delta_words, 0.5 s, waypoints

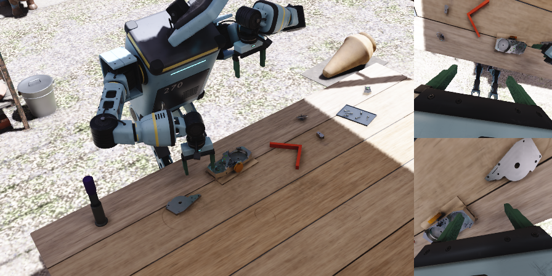R -127 1201 1346, 0 100 1, -96 0 -28, 92. L 88 928 1586, 0 100 0, -82 0 -57, 110. Base. Camera 1288, -5 62 78, 100 8 0

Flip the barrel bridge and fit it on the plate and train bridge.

R left 53 down 8 near 58 ccw 21 open 11 L right 0 B500500500
